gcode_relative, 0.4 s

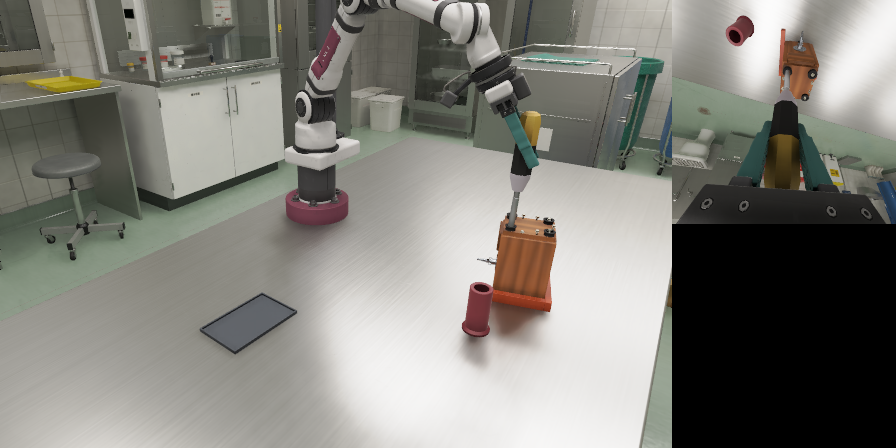R 553 -105 285, 50 14 -85, -27 96 0, 33. Camera 745 -935 530, -53 73 -43, 81 59 0

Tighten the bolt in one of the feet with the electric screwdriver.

G91 G1 X0.3 Y0.0 Z-2.2 A0.0 B0.0 C0.0 S0.5
